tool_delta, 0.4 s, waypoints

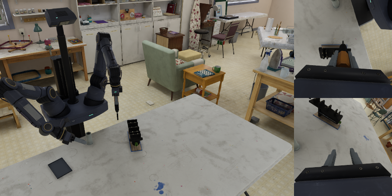R -380 892 1020, 81 56 16, 47 -48 -74, 43. L -205 777 1310, 1 100 1, -10 -1 99, 28. Base. Camera 1081, 1 50 87, 100 -1 0

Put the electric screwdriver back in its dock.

R479493413525476462514 L592472501500501500472 B500500500
